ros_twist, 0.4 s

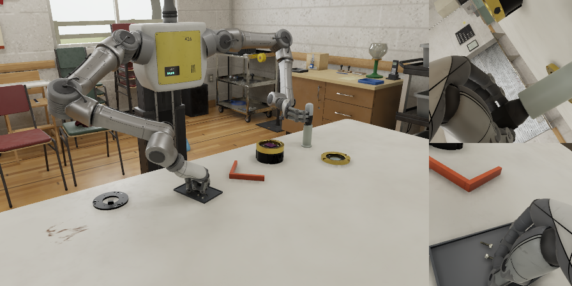R 544 -188 6, -25 16 -95, 54 84 0, 0, tips 19 45 122, 20 56 123, 7 48 70, -11 46 62. L 452 460 138, 92 38 -9, -38 92 0, 27, tips 15 -29 134, 25 -73 135, 6 -73 135, -12 -72 131. Base. Camera 1479 -739 583, -78 52 -35, 56 83 -2

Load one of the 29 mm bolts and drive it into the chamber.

right_twist: {linear: {x: -0.001, y: 0.001, z: 0.019}, angular: {x: 0.00, y: 0.00, z: 0.00}}
right_gripper: {position: 0.000}
right_thumb: {thumb_x: 0.001, thumb_y: 0.003, thumb_z: -0.001}
right_index: {index_x: 0.000, index_y: 0.000, index_z: 0.000}
right_middle: {middle_x: 0.000, middle_y: 0.001, middle_z: -0.003}
right_ring: {ring_x: 0.000, ring_y: 0.001, ring_z: -0.003}
left_twist: {linear: {x: 0.000, y: 0.000, z: 0.000}, angular: {x: 0.00, y: 0.00, z: 0.00}}
left_gripper: {position: 0.012}
left_thumb: {thumb_x: 0.000, thumb_y: 0.000, thumb_z: 0.000}
left_index: {index_x: 0.000, index_y: 0.000, index_z: 0.000}
left_middle: {middle_x: 0.000, middle_y: 0.000, middle_z: 0.000}
left_ring: {ring_x: 0.000, ring_y: 0.000, ring_z: 0.000}
cmd_vel: {linear: {x: 0.000, y: 0.000}, angular: {z: 0.000}}
